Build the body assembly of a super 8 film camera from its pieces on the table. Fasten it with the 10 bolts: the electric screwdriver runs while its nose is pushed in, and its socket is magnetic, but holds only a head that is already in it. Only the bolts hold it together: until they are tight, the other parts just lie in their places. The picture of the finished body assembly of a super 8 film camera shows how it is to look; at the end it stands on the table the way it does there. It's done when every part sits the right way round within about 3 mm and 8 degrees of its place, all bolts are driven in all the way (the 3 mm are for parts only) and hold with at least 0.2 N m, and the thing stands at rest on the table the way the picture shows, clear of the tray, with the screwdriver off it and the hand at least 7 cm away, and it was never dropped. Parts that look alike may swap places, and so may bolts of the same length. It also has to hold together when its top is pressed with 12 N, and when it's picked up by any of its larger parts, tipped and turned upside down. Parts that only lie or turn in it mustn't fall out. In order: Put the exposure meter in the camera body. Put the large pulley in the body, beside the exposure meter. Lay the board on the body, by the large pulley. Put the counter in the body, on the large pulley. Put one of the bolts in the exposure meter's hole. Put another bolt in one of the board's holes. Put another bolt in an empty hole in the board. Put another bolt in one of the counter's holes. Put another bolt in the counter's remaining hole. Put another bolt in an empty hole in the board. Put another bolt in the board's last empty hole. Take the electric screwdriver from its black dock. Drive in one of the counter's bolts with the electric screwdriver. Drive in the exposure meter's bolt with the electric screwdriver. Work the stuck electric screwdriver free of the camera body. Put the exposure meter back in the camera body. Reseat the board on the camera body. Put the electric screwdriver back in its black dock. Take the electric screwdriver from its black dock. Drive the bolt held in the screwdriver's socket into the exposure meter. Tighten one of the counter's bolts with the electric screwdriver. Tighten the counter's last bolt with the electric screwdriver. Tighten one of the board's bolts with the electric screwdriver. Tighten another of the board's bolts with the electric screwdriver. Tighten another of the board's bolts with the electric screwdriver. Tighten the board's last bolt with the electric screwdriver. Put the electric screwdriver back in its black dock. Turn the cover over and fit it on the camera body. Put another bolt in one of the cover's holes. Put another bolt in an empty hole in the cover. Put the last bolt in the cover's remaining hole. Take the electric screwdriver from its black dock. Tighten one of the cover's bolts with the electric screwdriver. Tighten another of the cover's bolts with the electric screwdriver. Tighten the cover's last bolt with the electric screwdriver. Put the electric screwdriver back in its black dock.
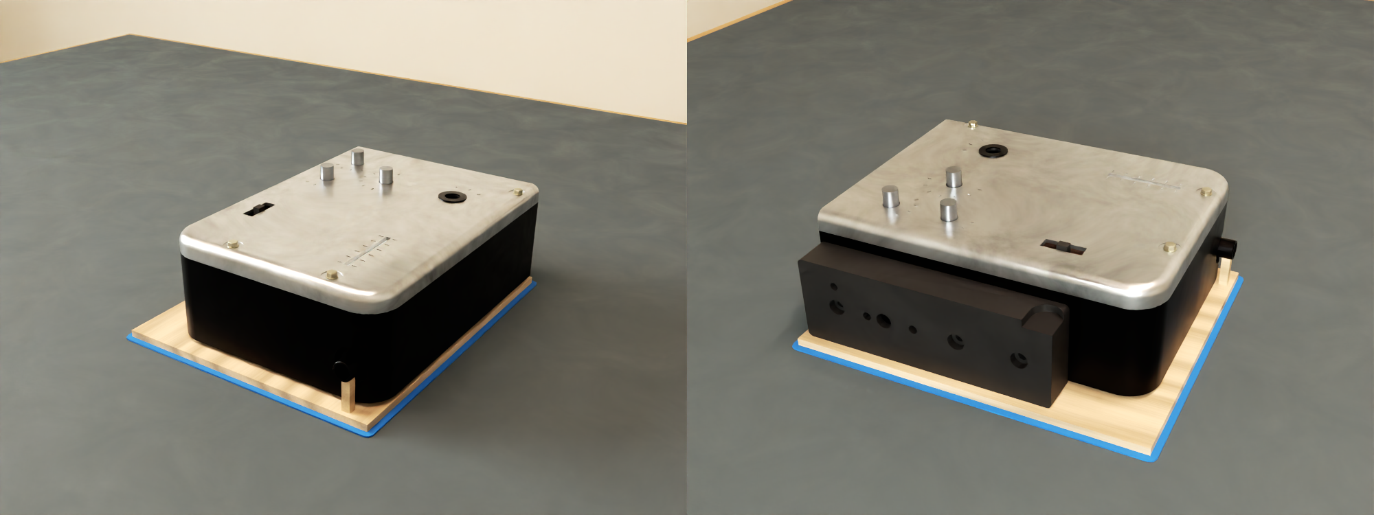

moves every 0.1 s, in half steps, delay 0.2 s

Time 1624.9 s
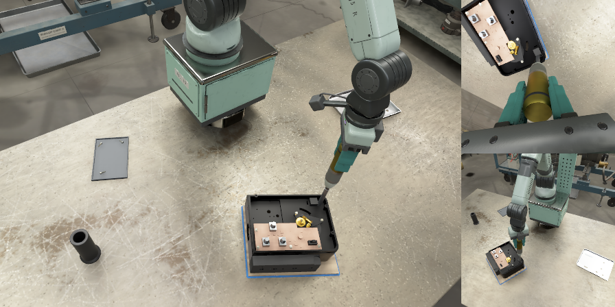C553 R572650359503600493518507598033e535537412

hold
hold
hold
hold
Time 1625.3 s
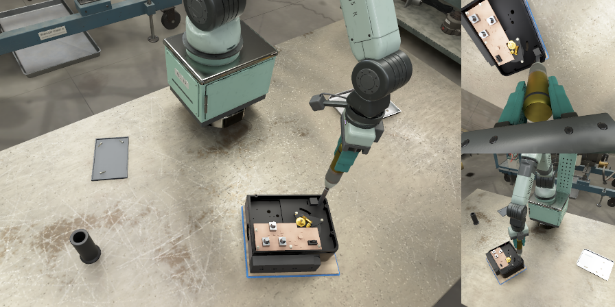C553 R572650359503600493518507598033e535537412

hold
hold
hold
hold
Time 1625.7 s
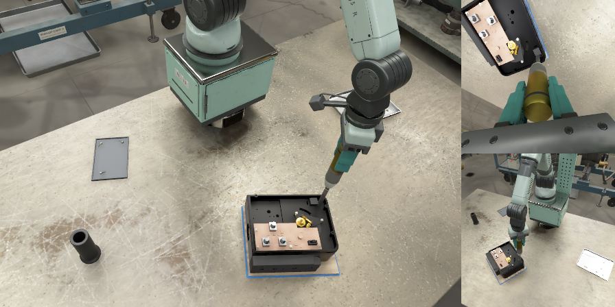C553 R572650359503600493518507598033e535537412

hold
hold
hold
hold
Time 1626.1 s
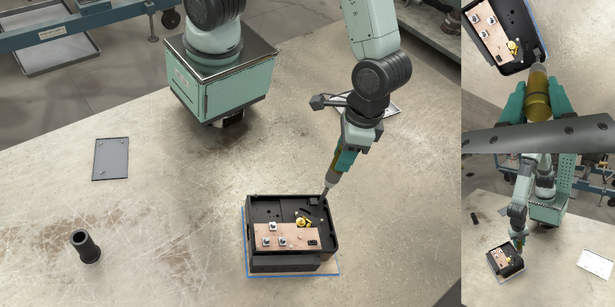C553 R572650359503600493518507598033e535537412

hold
hold
hold
hold
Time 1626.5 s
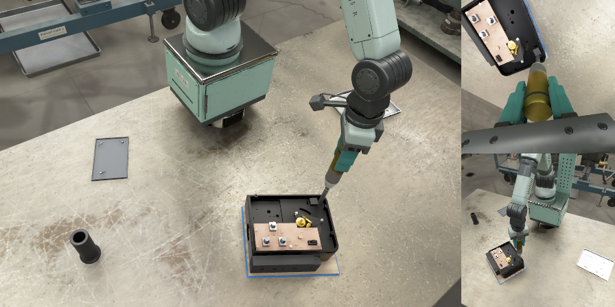C553 R572650359503600493518506598033e535537412

hold
hold
hold
hold
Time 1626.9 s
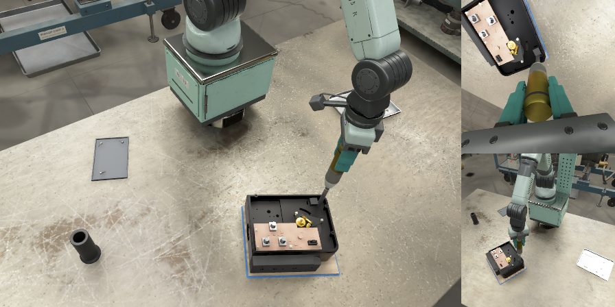C553 R572650358503600493518506598033e535537412

hold
hold
hold
hold
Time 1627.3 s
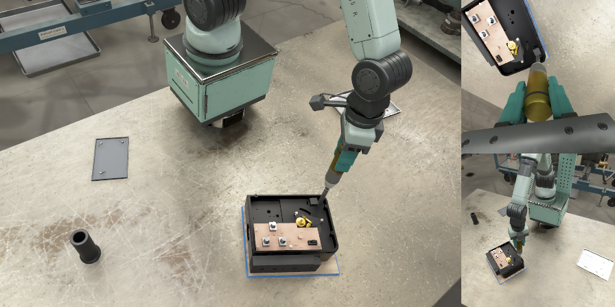C553 R572650358503600493518506598033e535537412

hold
hold
hold
hold
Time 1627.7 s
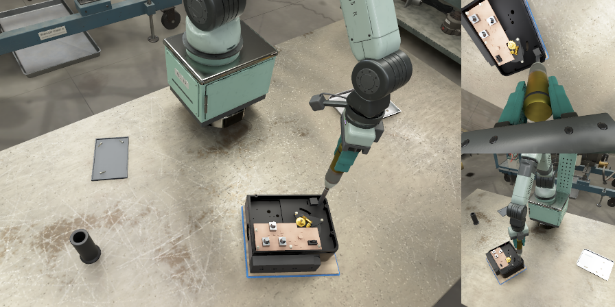C553 R572650359503600493518507598033e535537412

hold
hold
hold
hold
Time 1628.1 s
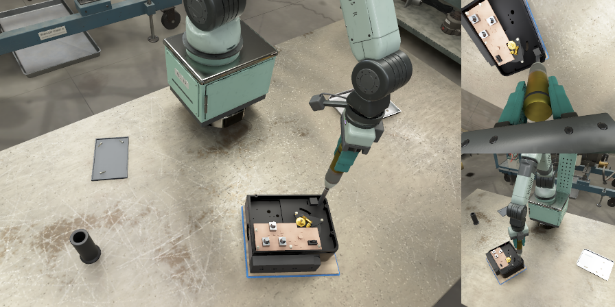C553 R572650359503600493518507598033e535537412

hold
hold
hold
hold
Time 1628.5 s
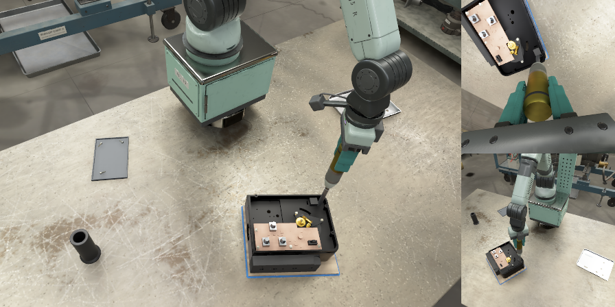C553 R572650359503600493518506598033e535537412

R501506497
R501510497500500500500
R500510496
R500512496502502499500
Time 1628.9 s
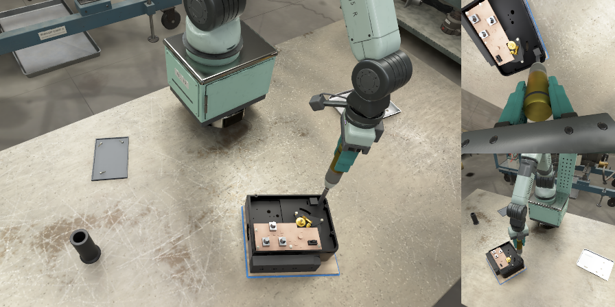C553 R572650358503600493518506598033e535537412

hold
hold
hold
hold
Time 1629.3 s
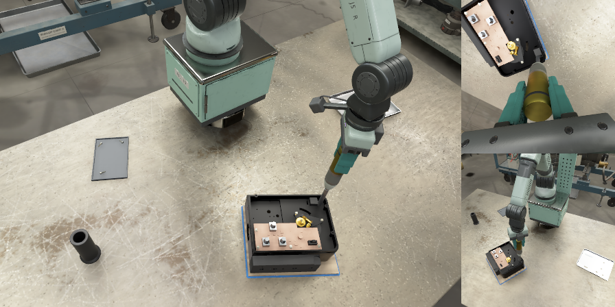C553 R572651358502600494518505598033e535538411

hold
hold
hold
hold
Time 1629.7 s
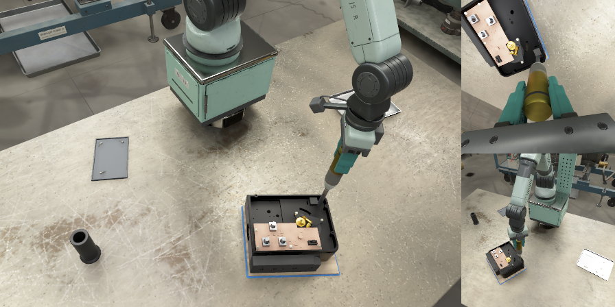C553 R572651358502600494518505598033e535538411

hold
hold
hold
hold
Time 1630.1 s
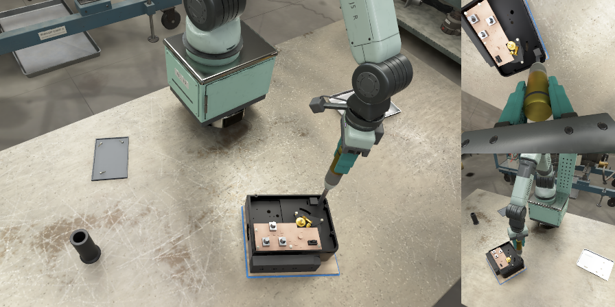C553 R572651358502600494518505598033e535538411

R501512497502500499500
R499514494503500498500
R499516494503500498500
R500520493506500499500
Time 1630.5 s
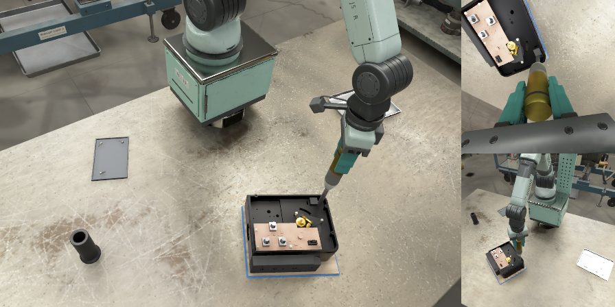C553 R572651358502600495518505598033e535538410

hold
hold
hold
hold
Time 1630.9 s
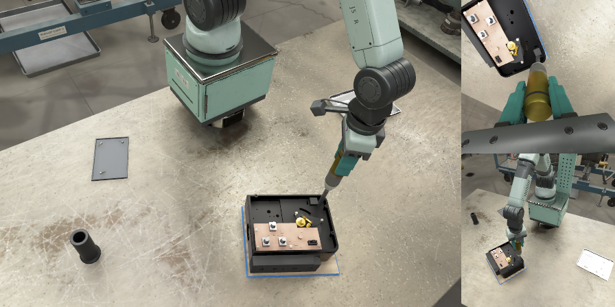C553 R572651357502600497518502598033e535539409

hold
hold
hold
hold
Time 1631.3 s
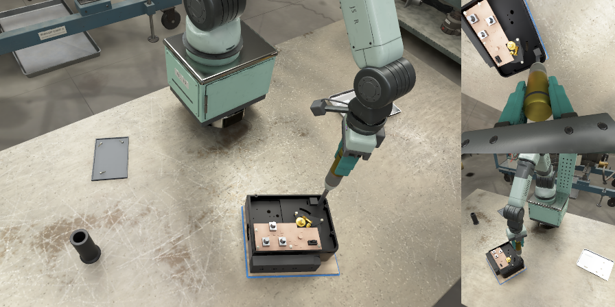C553 R572651357502600497518502598033e535539409

R499520498
hold
R499520498503500498500
R496520498
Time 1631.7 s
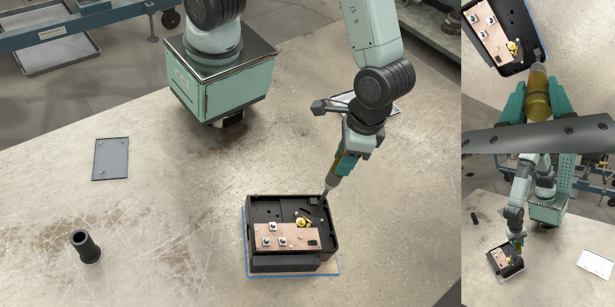C553 R572651357502600497518502598033e535539409

R496520498505500497500
R496518498
R497518499506500499500
hold
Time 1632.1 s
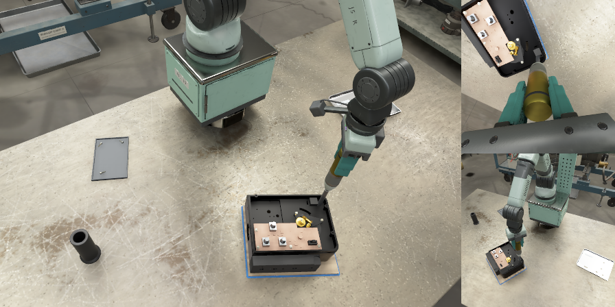C553 R572651356503600498518501598033e535539408

hold
hold
hold
hold
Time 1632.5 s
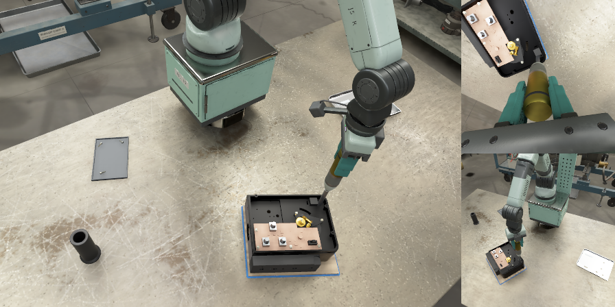C553 R572651356503600498518501598033e535539408

hold
hold
hold
hold
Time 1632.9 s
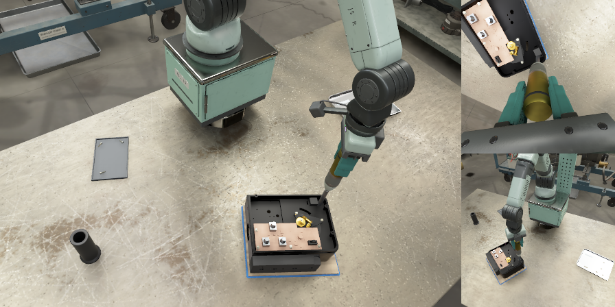C553 R572651356503600498518501598033e535539408

hold
R497520499506500499500
R498520497509500499500
R497522495511500498500
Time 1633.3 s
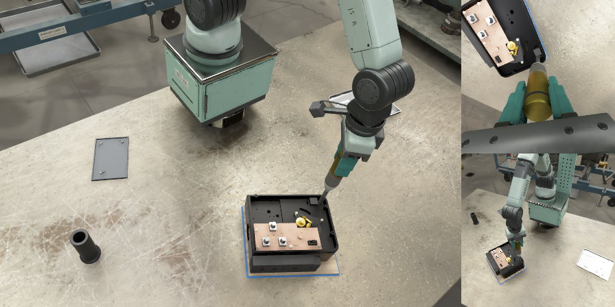C553 R572651356503600498518501598033e534539408

R498522497511500498500
hold
R497522499
hold
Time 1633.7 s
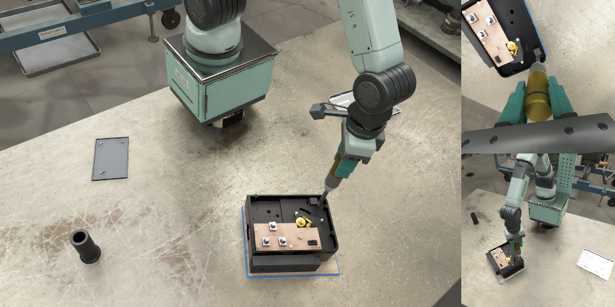C553 R572651355503600500518499598033e534540407

hold
hold
hold
hold
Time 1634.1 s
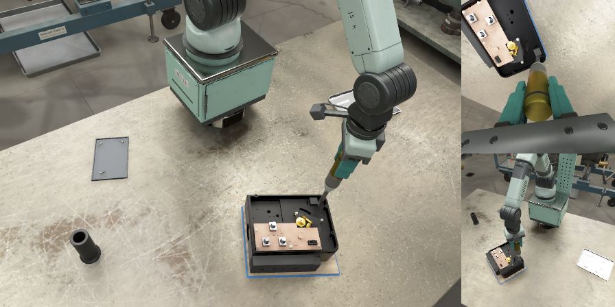C553 R572651355503600501518499598033e534540406

hold
hold
hold
hold
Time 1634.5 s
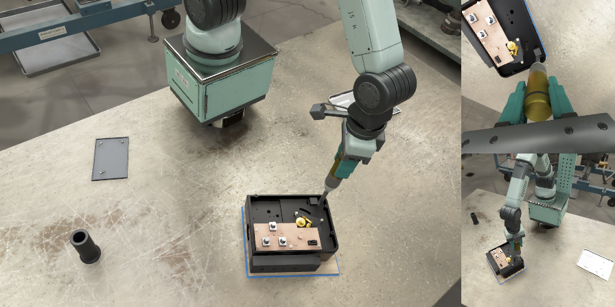C553 R572651355503600501518499598033e534540406

R496522498510500496500
R495522496512500497500
hold
hold
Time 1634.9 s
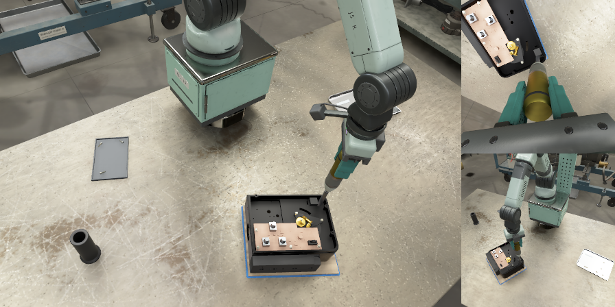C553 R572651355503600501517498598033e534540406

hold
hold
hold
hold
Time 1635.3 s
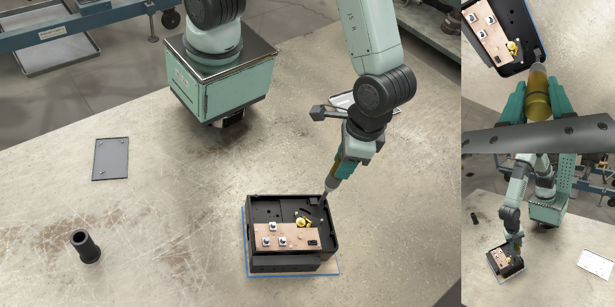C553 R572651355504600501517498598033e534540406

hold
hold
hold
hold
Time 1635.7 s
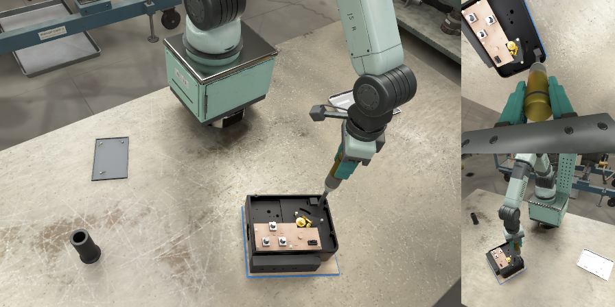C553 R572651355504600502517498598033e534540406

hold
R494522499512502497500
R495522496
R495522496515500498500
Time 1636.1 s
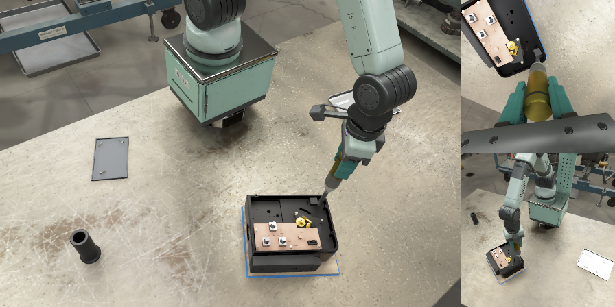C553 R572651355504600501517498598033e534540406

R494520494
hold
hold
hold
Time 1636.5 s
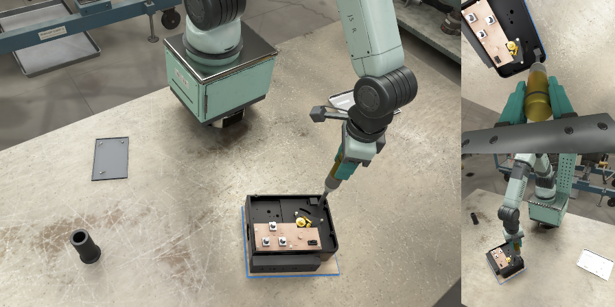C553 R572651354504600503517497598033e534541405

hold
hold
hold
hold
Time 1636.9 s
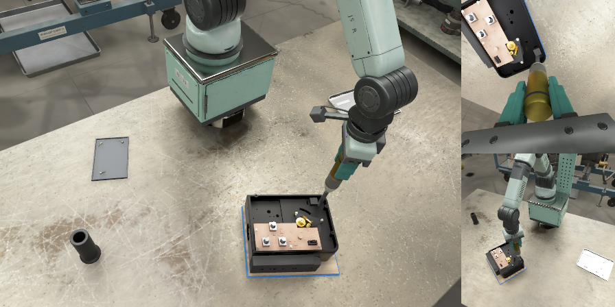C553 R572651354504600503517497598034e534541405

hold
hold
hold
hold
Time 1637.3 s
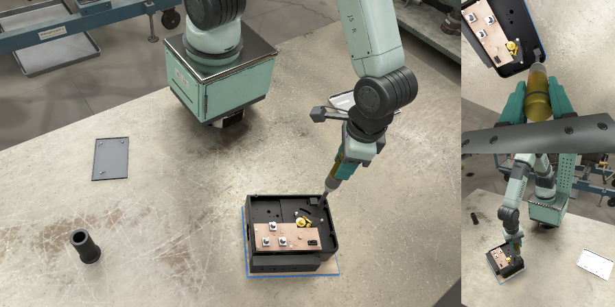C553 R572651354504600503517496598034e534541405

R494522494515502498500
hold
R494524494516502499500
hold
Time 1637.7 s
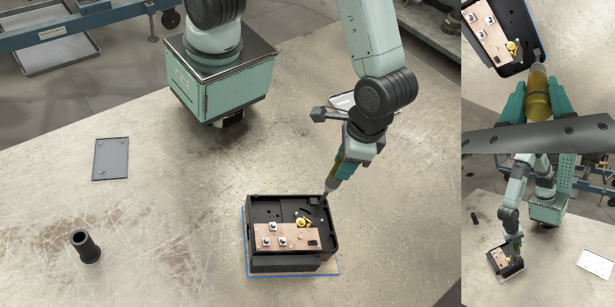C553 R572650354504600504517496598034e534541405

hold
hold
hold
hold
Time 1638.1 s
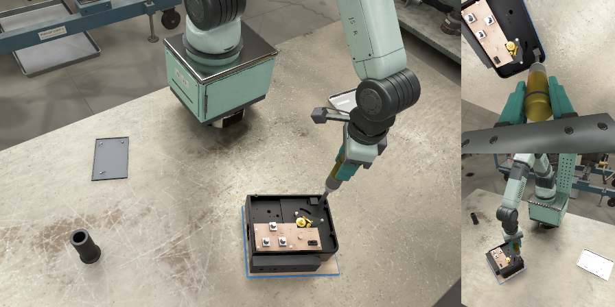C553 R572650354503600505518495598034e534541404

hold
hold
hold
hold
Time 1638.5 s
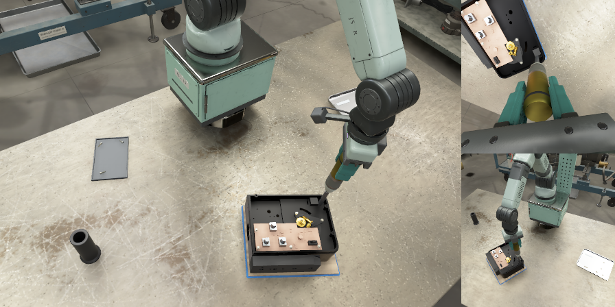C553 R572650354503600505518495598034e534541404

hold
hold
hold
hold
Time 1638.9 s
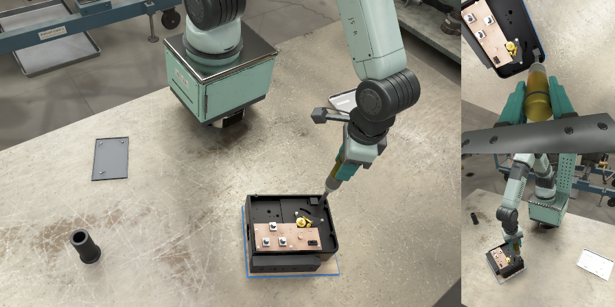C553 R572650354503600505518494598034e534541404

hold
hold
hold
hold
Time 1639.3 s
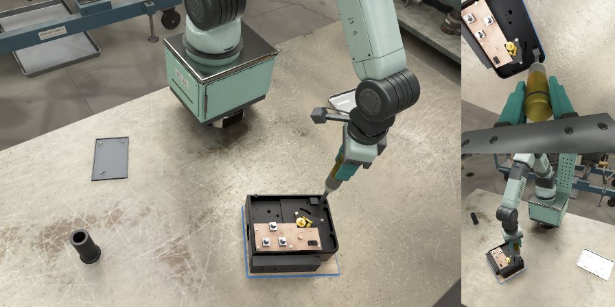C553 R572650354503600505518494598034e534541404

hold
hold
hold
hold
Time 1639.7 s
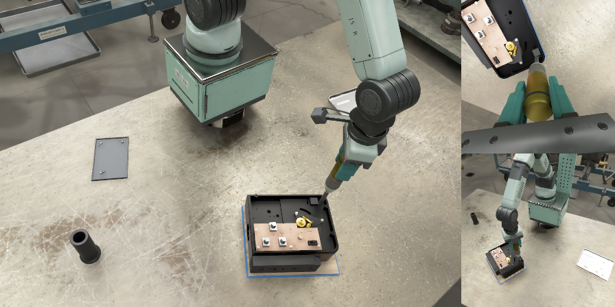C553 R572650354503600505518494598034e534541404

hold
hold
hold
hold
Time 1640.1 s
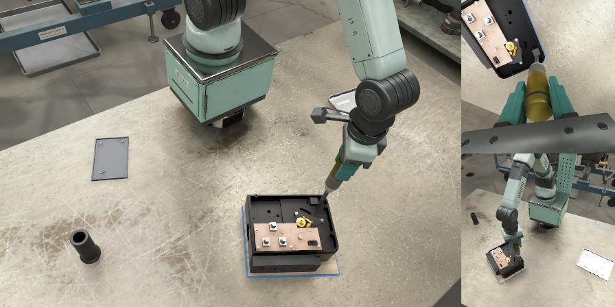C553 R572650354503600505518494598034e534541404

hold
R500498500500500500500
hold
hold
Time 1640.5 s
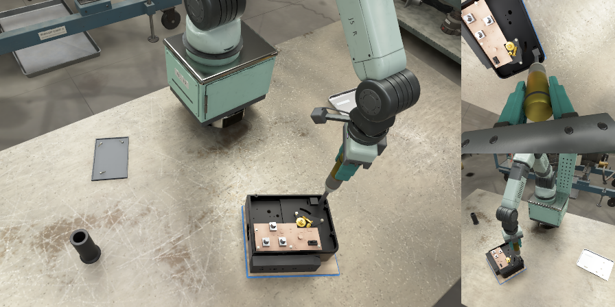C553 R572650354504600505518494598034e534541404

hold
hold
hold
hold
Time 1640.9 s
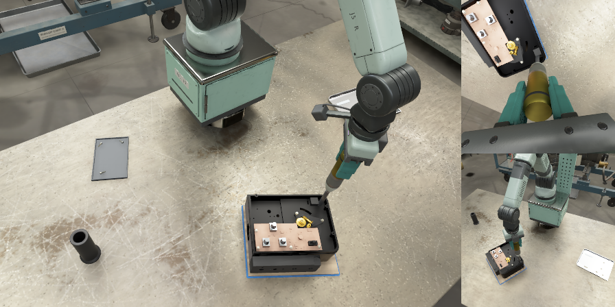C553 R572650354503600502517497599034e534540405

hold
hold
hold
hold
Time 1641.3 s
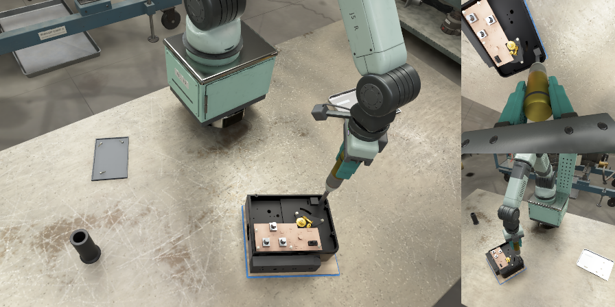C553 R572650354503600502518497598033e534540406

hold
hold
hold
hold
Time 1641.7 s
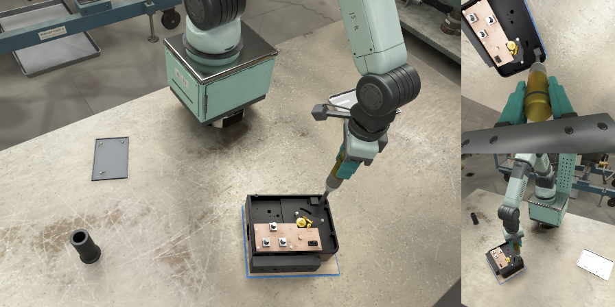C553 R572650354503600502518497598033e534540406

hold
hold
hold
hold
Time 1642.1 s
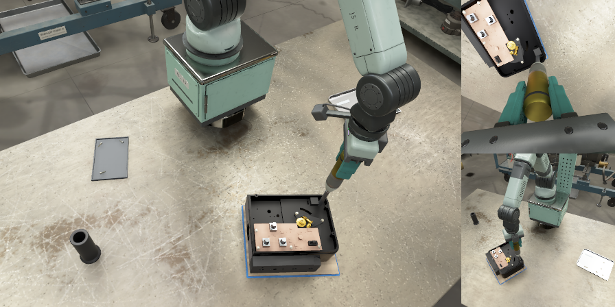C553 R572650354503600502518497598033e534540406

hold
hold
hold
hold
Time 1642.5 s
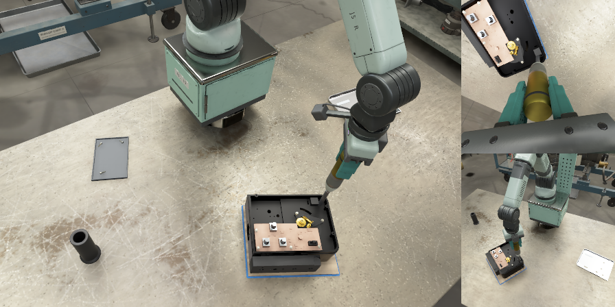C553 R572650354503600502518497598033e534540406

hold
hold
hold
hold
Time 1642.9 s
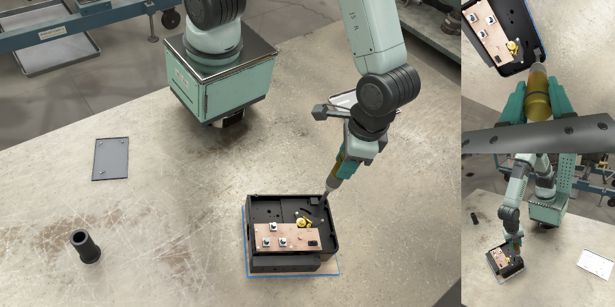C553 R572650354503600502518497598033e534540406

hold
hold
hold
hold
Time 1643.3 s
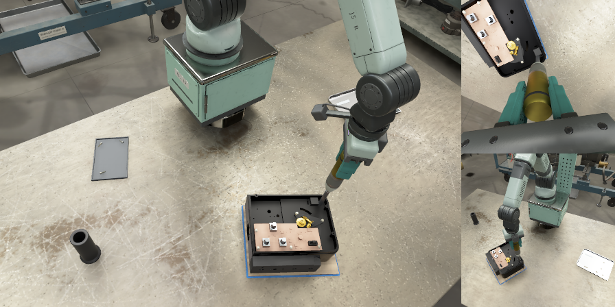C553 R572650354503600502518498598033e534540406

hold
hold
hold
hold
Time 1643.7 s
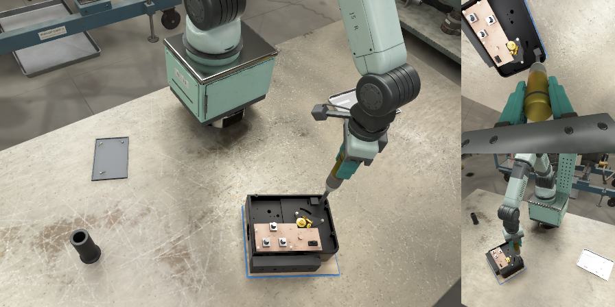C553 R572650354503600502518497598033e534540406

hold
hold
hold
hold
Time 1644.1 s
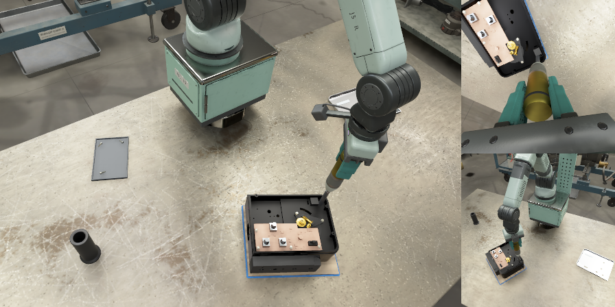C553 R572650354503600502518497598033e534540406

hold
hold
hold
hold
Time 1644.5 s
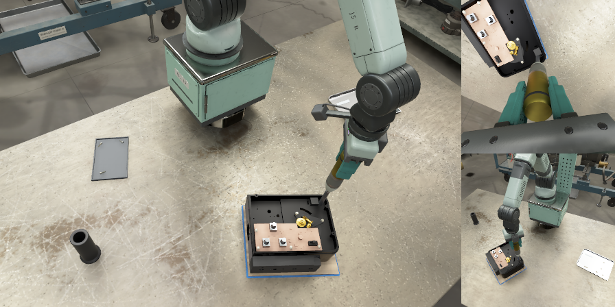C553 R572650354503600502518497598033e534540406

hold
hold
hold
hold
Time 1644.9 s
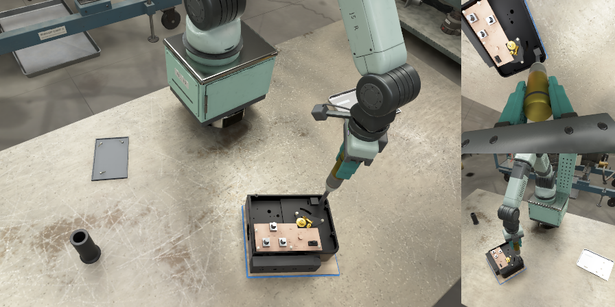C553 R572650354503600502518497598033e534540406

hold
hold
hold
hold
